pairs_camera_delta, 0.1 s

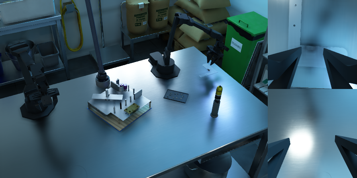R -469 103 1651, 2 78 62, 91 -27 31, 66. L 555 -192 2209, -22 83 52, -43 -56 71, 32. Camera 1308, -1 -78 -63

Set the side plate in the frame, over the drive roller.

R: position x=+0 y=+0 z=+0 rotation rx=+0.0 ry=+0.1 rz=+0.0 | L: position x=+5 y=+9 z=+7 grip=+1
